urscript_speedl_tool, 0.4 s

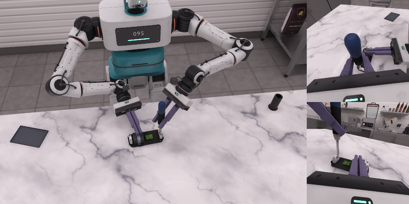R -63 1005 691, 40 21 -89, -91 0 -41, 4. L 25 920 680, -57 69 -45, -62 0 78, 30. Base. Camera 1821, 0 76 66, 100 0 0

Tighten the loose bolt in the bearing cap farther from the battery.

speedl(in_tool([0.000, 0.000, 0.000, 0.00, 0.00, 0.00]), a=5) # right
rq_move(241) # right
speedl(in_tool([0.003, -0.001, -0.002, 0.00, 0.00, 0.00]), a=5) # left
rq_move(255) # left
set_base([0.000, 0.000, 0.000])
